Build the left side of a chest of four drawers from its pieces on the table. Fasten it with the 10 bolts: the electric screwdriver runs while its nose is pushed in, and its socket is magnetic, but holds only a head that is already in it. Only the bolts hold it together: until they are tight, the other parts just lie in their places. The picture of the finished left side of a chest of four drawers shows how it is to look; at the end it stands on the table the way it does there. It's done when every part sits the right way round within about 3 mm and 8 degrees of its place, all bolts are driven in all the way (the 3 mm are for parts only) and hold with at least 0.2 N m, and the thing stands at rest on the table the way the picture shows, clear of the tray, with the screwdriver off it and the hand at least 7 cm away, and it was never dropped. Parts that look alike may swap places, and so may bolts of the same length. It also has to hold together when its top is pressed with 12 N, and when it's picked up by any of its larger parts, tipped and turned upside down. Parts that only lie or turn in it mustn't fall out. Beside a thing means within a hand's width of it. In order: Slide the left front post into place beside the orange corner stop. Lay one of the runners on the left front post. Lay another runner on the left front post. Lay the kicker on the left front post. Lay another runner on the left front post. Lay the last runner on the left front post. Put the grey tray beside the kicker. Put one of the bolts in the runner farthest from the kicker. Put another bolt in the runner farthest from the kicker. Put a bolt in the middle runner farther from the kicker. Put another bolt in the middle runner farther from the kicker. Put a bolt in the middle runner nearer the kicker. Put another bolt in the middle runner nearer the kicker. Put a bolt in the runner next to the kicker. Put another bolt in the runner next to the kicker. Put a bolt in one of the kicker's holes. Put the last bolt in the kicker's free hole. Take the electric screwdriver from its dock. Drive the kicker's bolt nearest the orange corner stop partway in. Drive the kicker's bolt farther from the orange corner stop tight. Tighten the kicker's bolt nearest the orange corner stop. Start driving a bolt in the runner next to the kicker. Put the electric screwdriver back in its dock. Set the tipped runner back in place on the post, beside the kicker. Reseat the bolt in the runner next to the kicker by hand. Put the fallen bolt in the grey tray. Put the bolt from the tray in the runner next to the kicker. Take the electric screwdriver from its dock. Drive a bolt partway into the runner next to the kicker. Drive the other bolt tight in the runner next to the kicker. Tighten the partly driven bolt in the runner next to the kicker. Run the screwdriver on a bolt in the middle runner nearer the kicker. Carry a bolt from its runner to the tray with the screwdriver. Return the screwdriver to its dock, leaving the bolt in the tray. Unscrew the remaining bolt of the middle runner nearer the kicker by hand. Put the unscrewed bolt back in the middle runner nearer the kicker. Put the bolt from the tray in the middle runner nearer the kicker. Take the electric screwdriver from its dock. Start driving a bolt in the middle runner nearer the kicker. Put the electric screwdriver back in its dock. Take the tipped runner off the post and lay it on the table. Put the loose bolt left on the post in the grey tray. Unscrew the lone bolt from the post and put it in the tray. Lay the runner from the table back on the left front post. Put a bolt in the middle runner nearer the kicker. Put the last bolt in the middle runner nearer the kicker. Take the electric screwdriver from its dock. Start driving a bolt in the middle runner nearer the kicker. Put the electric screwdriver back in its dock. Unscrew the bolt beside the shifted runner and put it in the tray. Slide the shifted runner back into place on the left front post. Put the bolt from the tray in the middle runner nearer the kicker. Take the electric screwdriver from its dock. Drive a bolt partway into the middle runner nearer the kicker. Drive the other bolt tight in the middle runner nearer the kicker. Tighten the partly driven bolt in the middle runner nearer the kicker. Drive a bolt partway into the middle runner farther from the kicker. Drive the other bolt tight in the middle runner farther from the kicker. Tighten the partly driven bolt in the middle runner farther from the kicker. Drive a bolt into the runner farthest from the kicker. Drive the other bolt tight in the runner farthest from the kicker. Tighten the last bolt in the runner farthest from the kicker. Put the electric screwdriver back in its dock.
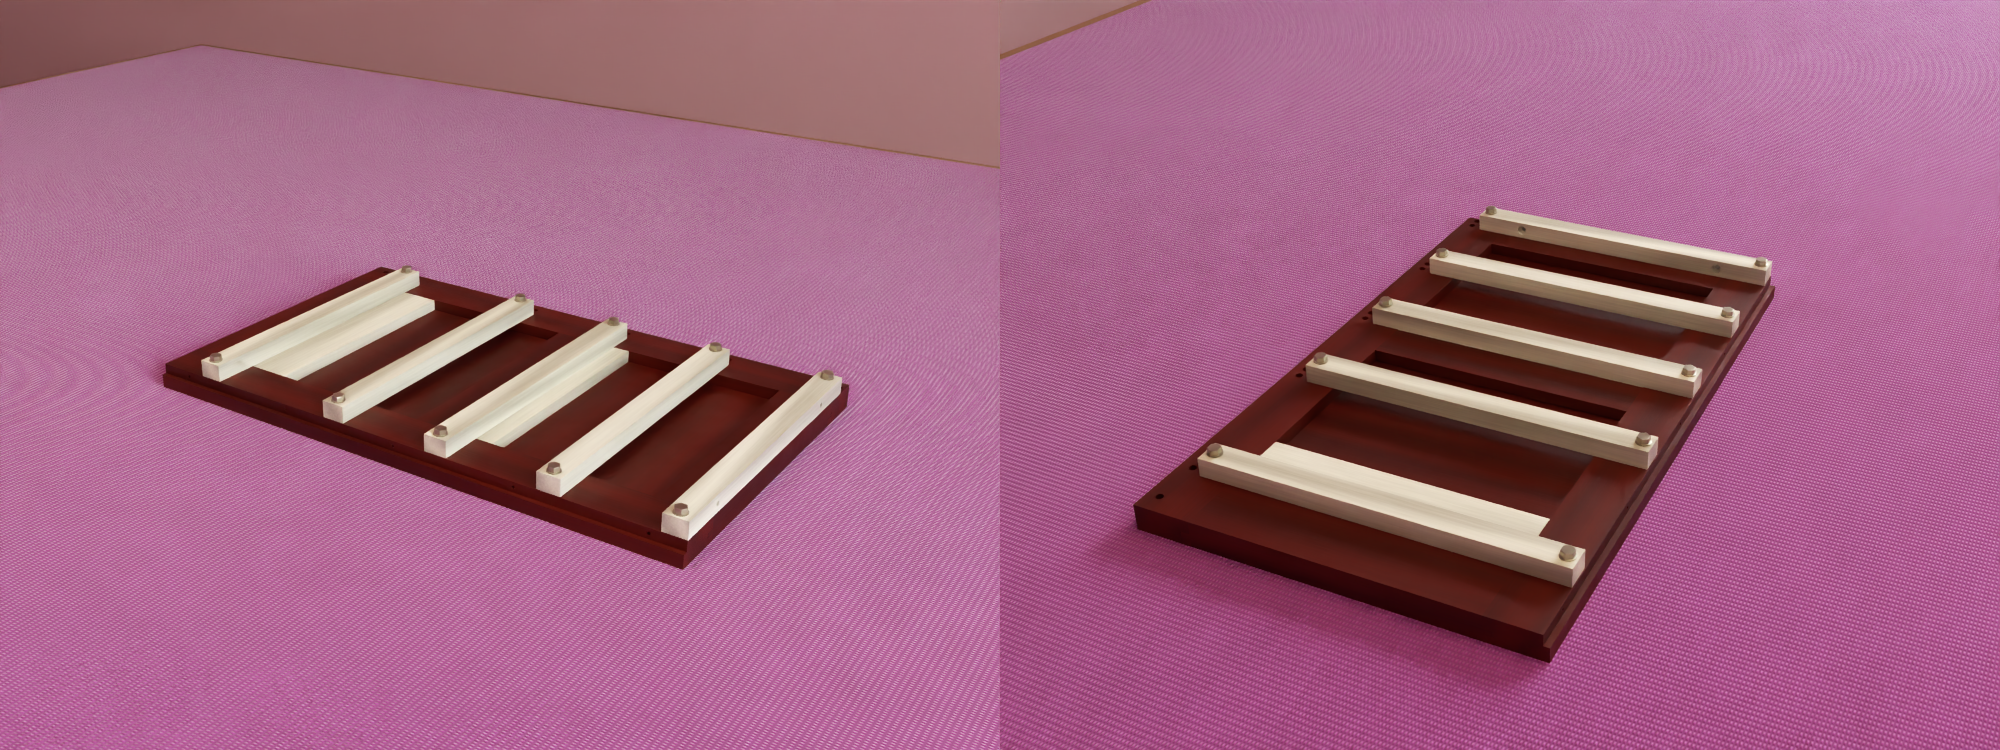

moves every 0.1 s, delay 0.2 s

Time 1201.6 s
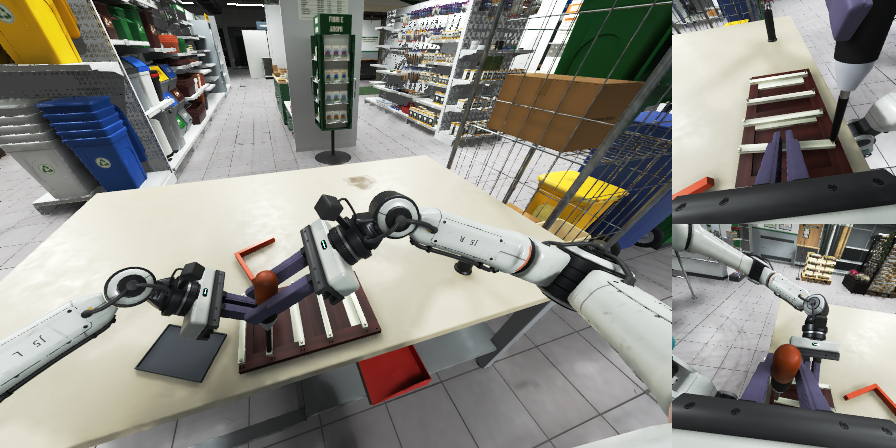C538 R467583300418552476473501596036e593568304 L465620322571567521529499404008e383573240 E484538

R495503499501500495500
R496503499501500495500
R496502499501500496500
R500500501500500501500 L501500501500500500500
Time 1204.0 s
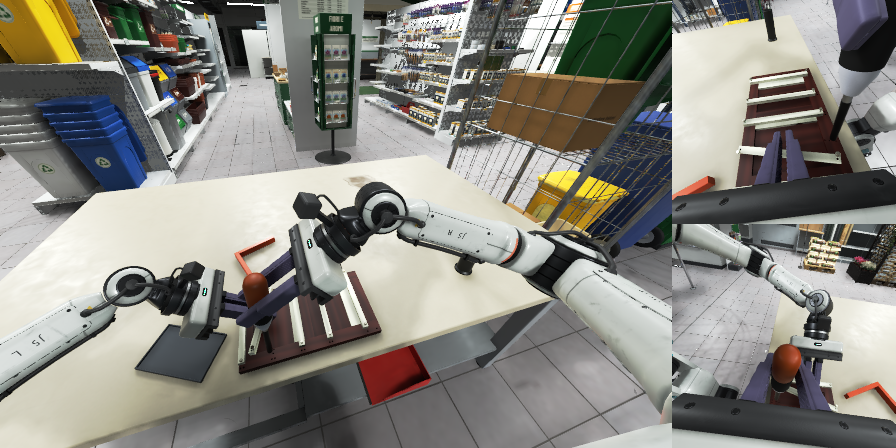C538 R465584299422558477473501596036e589566307 L465620322571567521529499404008e383573240 E484538

hold
hold
hold
hold
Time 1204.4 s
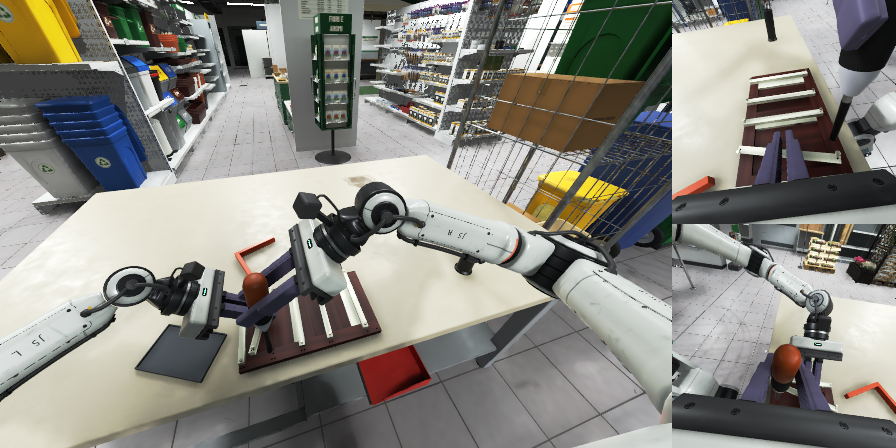C538 R465584299422558477473501596036e589566307 L465620322571567521529499404008e383573240 E484538

hold
hold
hold
hold
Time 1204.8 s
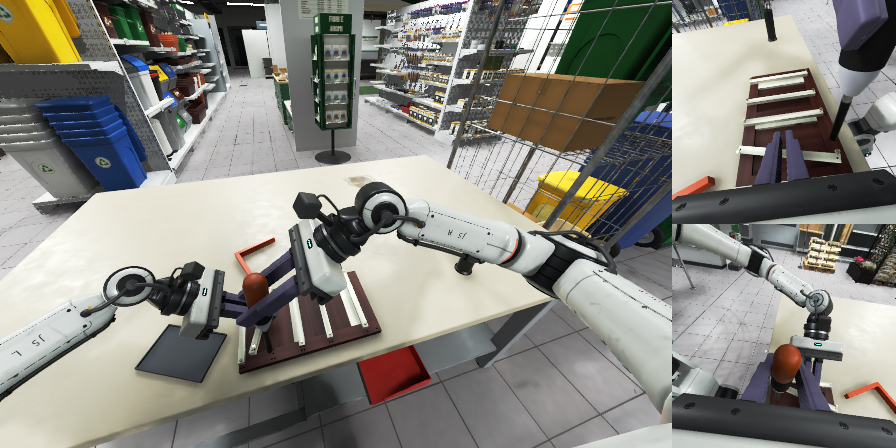C538 R465584299422558477473501596036e589566307 L465620322571567521529499404008e383573240 E484538

hold
hold
hold
hold
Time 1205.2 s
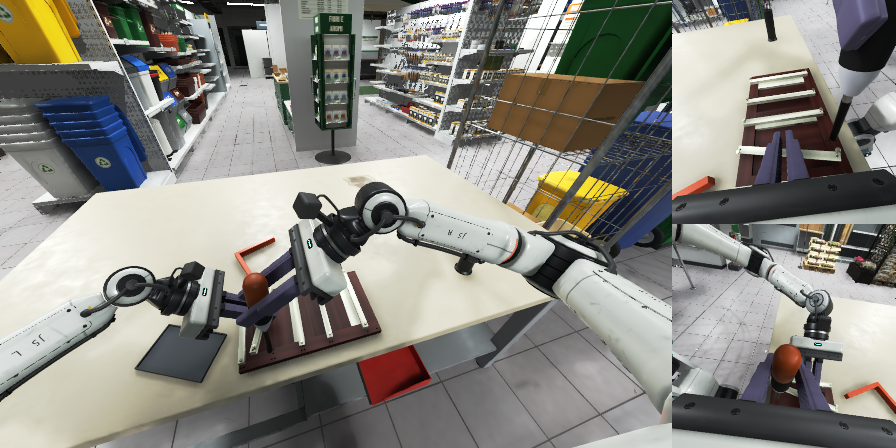C538 R465584299422558477473501596036e589566307 L465620322571567521529499404008e383573240 E484538

hold
hold
hold
L499501500
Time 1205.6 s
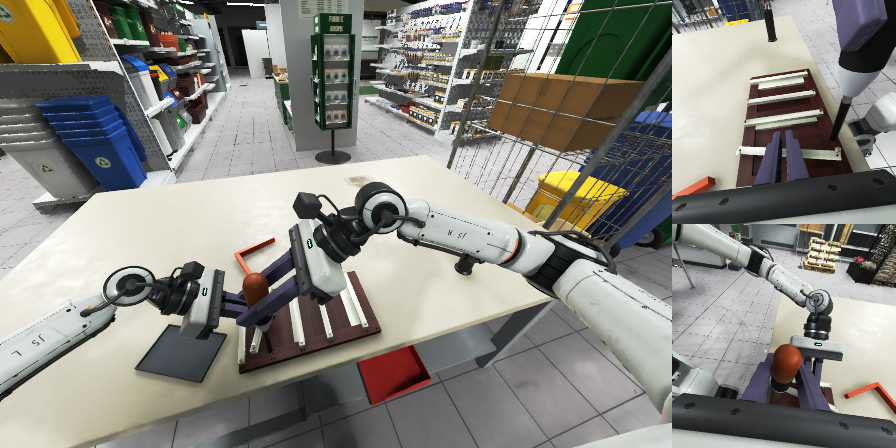C538 R465584299422558477473501596036e589566307 L465620322571567521529499404008e383573240 E484538

hold
hold
hold
hold
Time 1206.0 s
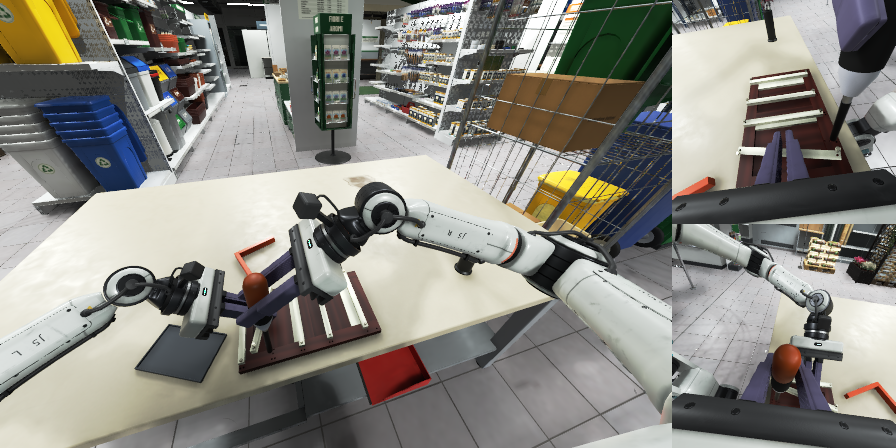C538 R465584299422558477473501596036e589566307 L465620322571567521529499404008e383573240 E484538

hold
hold
L499501500
hold
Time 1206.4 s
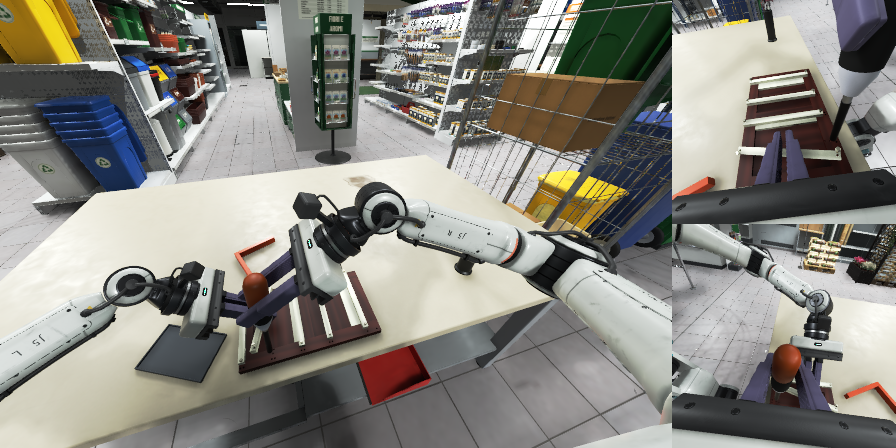C538 R465584299422558477473501596036e589566307 L465620322571567521529499404008e383573240 E484538

hold
hold
hold
hold
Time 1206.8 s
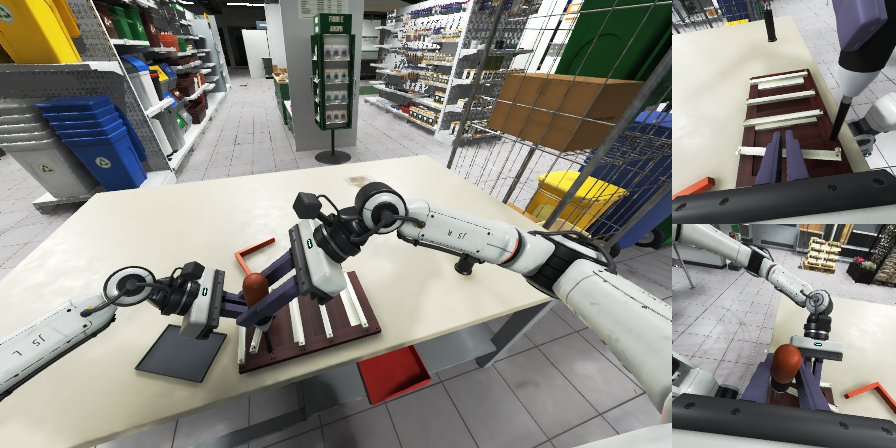C538 R465584299422558477473501596036e589566307 L465620322571567521529499404008e383573240 E484538

hold
hold
hold
hold
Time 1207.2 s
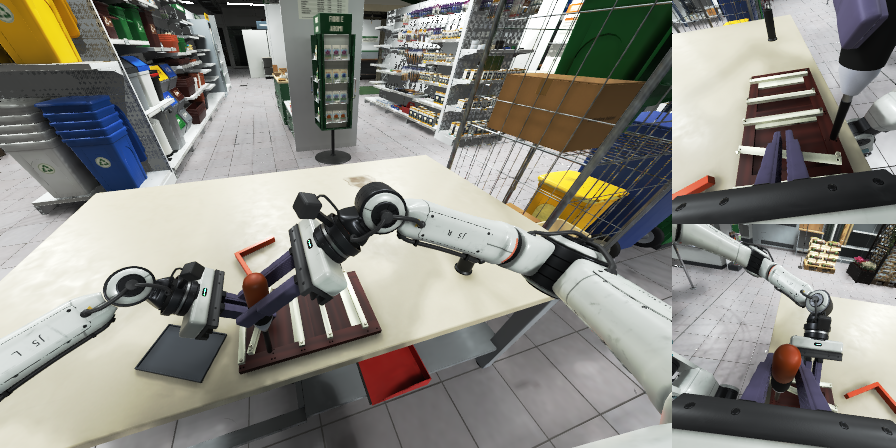C538 R465584299422558477473501596036e589566307 L465620322571567521529499404008e383573240 E484538

hold
hold
hold
hold
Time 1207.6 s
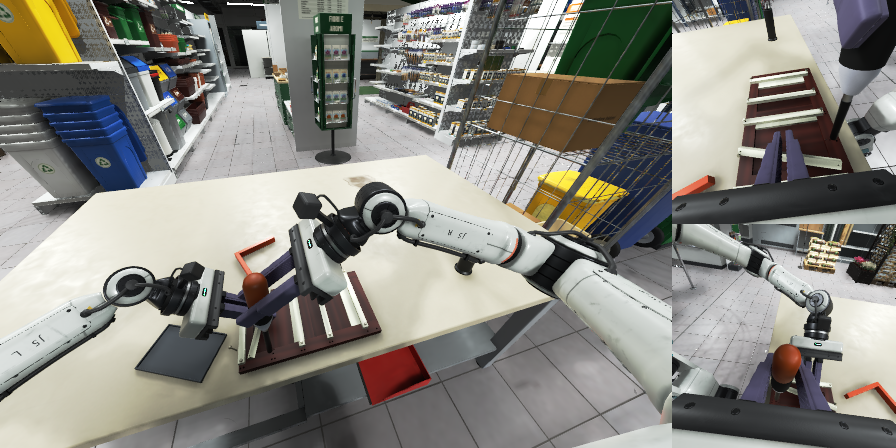C538 R465584299422558477473501596036e589566307 L465620322571567521529499404008e383573240 E484538

hold
hold
hold
hold
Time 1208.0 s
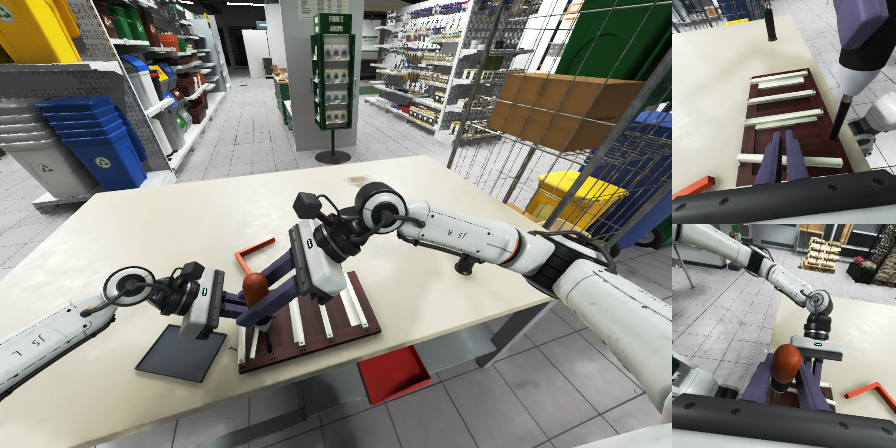C538 R465584299422558477473501596036e589566307 L465620322571567521529499404008e383573240 E484538

hold
hold
hold
hold
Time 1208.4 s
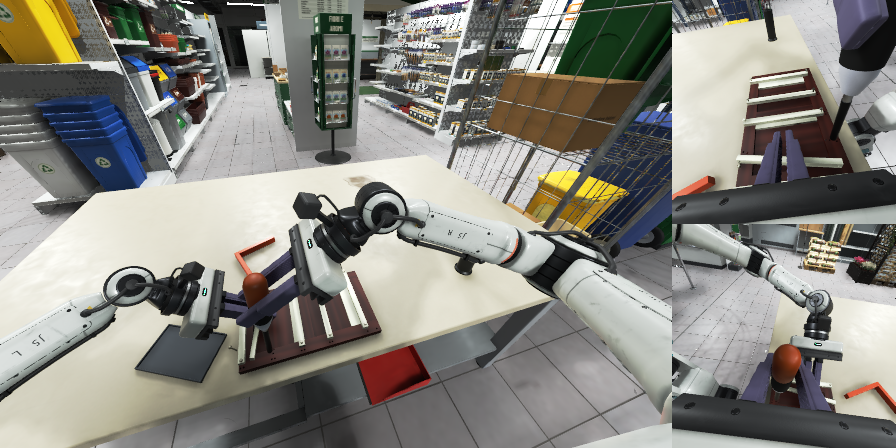C538 R465584299422558477473501596036e589566307 L465620322571567521529499404008e383573240 E484538

hold
hold
hold
hold
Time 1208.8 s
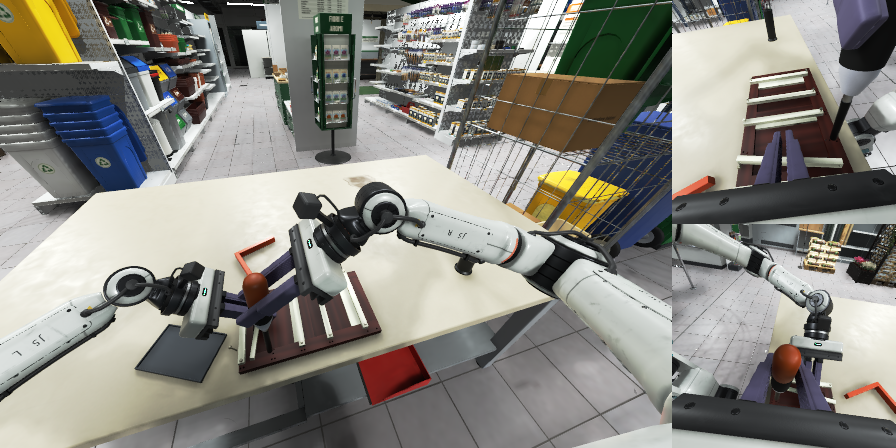C538 R465584299422558477473501596036e589566307 L465620322571567521529499404008e383573240 E484538

hold
hold
hold
hold
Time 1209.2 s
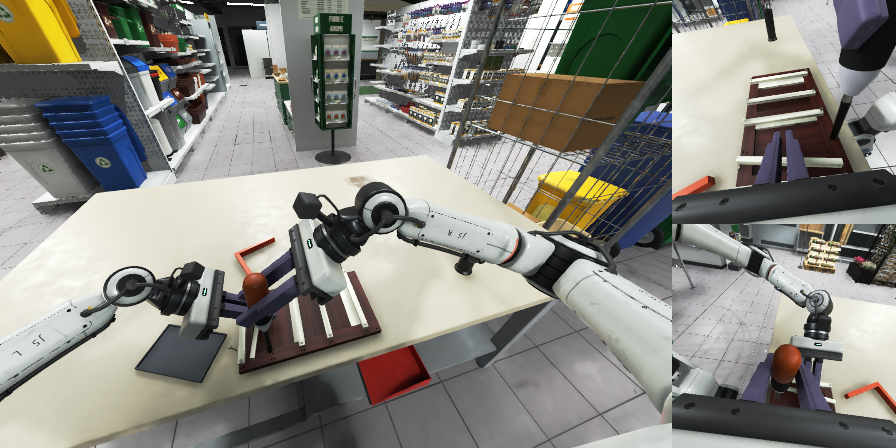C538 R465584299422558477473501596036e589566307 L465620322571567521529499404008e383573240 E484538

hold
hold
hold
hold
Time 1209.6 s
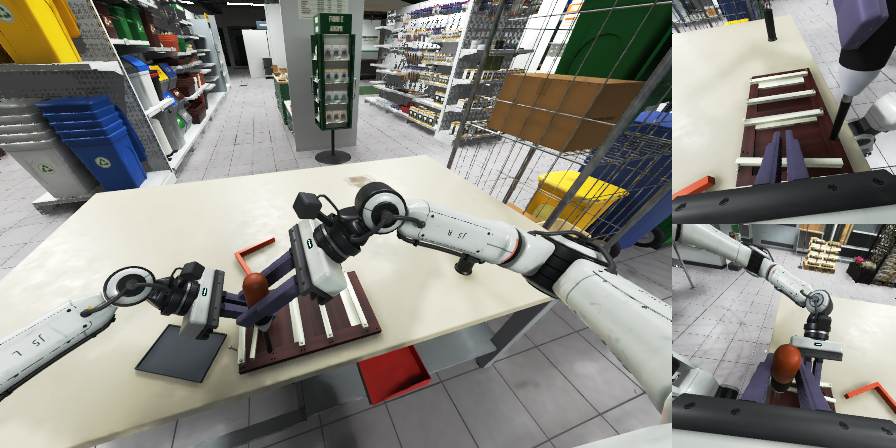C538 R465584299422558477473501596036e589566307 L465620322571567521529499404008e383573240 E484538

hold
hold
hold
hold
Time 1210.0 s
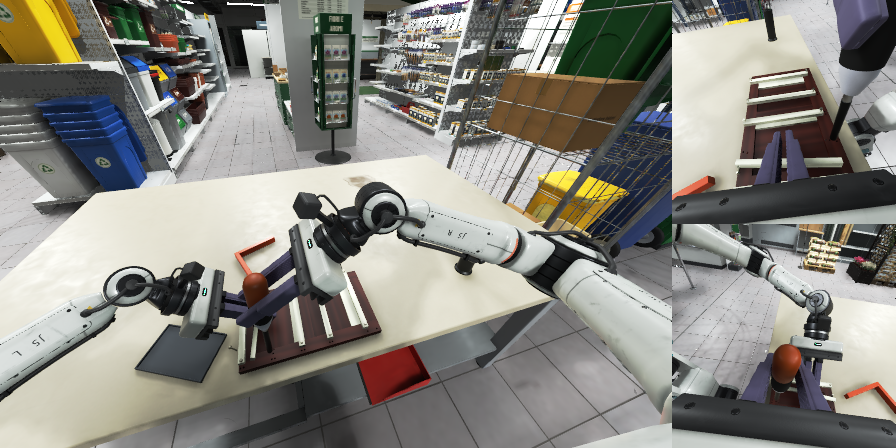C538 R465584299422558477473501596036e589566307 L465620322571567521529499404008e383573240 E484538

hold
hold
hold
hold
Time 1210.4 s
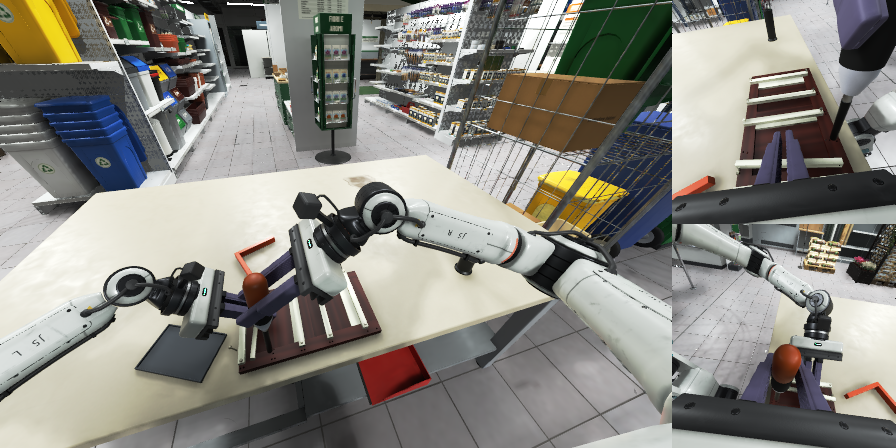C538 R465584299422558477473501596036e589566307 L465620322571567521529499404008e383573240 E484538

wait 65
R499499500500500499500
R496500499501500496500
R493501498502500493500
R494499499502500495500
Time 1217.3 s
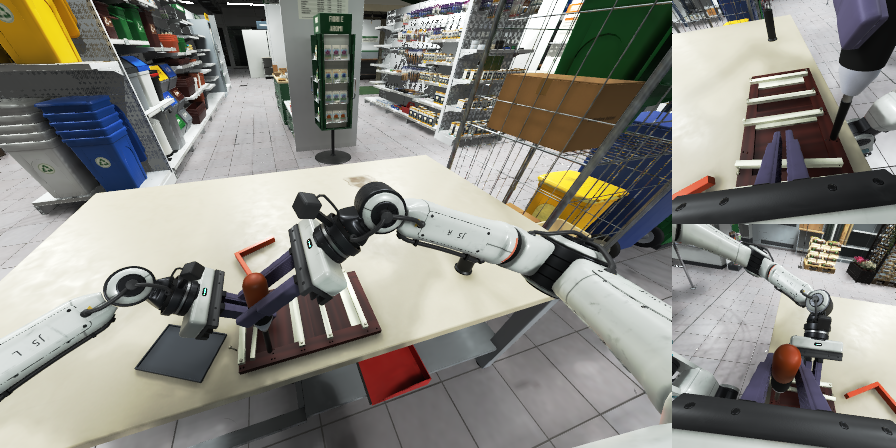C538 R465584299422559477473501596036e588566307 L465620322571567521529499404008e383573240 E484538

R498496500
R501494500
R501493500
R500493500
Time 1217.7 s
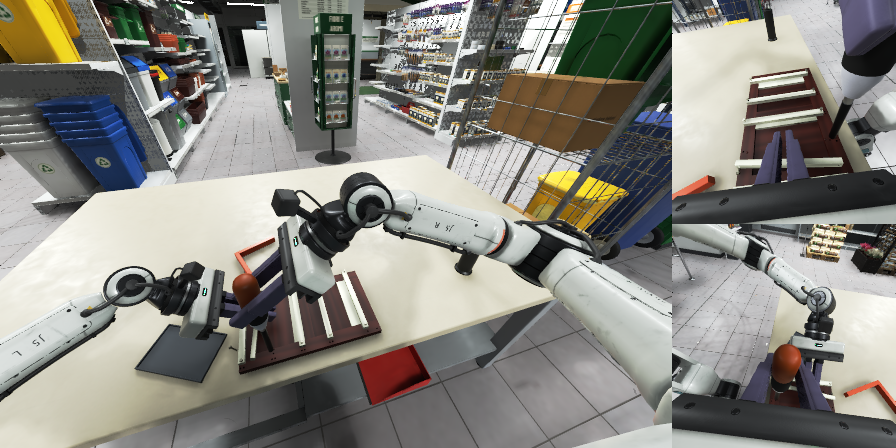C538 R463584299426564479473501596036e583563310 L465620322571567521529499404008e383573240 E484538

R502494500499500501500
R510496502498500507500
R519498505497500512500
R523500505496500514500
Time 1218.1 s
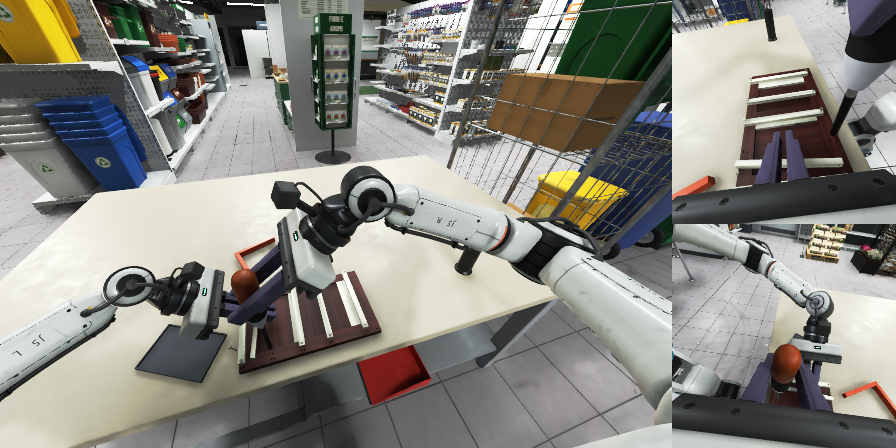C538 R463581299426564478473501596036e584562310 L465620322571567521529499404008e383573240 E484538

R520501504496500513500
R511501502498500508500
hold
hold
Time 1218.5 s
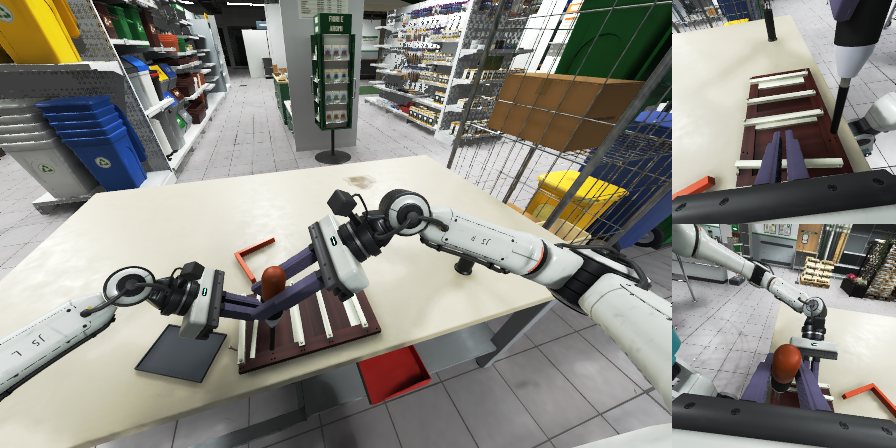C538 R471581301415547476473501596036e598569300 L465620322571567521529499404008e383573240 E484538

hold
hold
hold
hold
hold
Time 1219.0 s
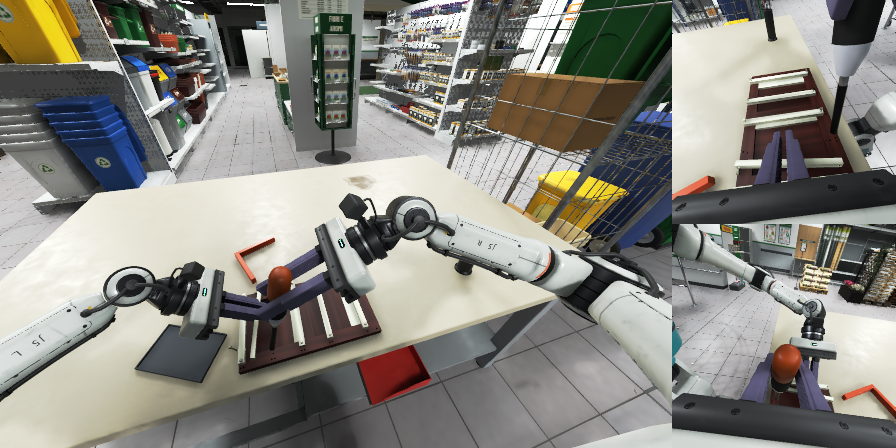C538 R472581301414545476473501596036e600570299 L465620322571567521529499404008e383573240 E484538

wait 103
L500501500
L500502499
L500503499
hold
hold
L500500500
